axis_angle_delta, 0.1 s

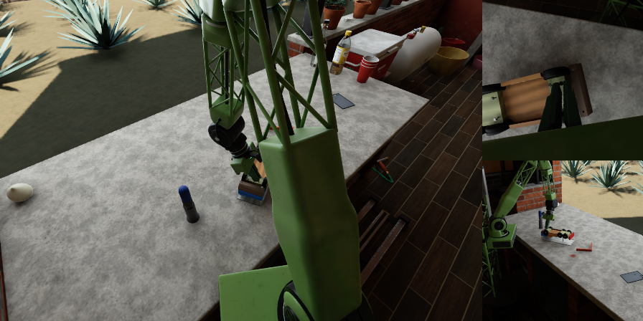R 479 57 104, -23 -41 -88, -88 48 0, 6. Base. Head -8 48. Camera 18 184 740, 66 -9 -74, -14 -99 0

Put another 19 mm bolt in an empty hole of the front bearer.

position: 0.0 0.0 -0.2; gripper: 0.5
head: 0.1 0.0
